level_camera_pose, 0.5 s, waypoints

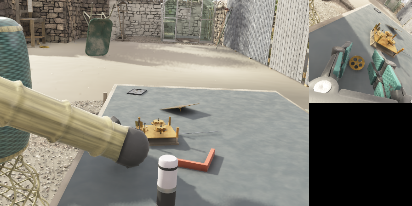R -59 374 894, -8 40 92, 95 -24 18, 46. Camera 428, 1 26 97, 100 -5 0
R485593474492540592595476518046

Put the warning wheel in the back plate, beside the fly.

R485595476492538592595476518047
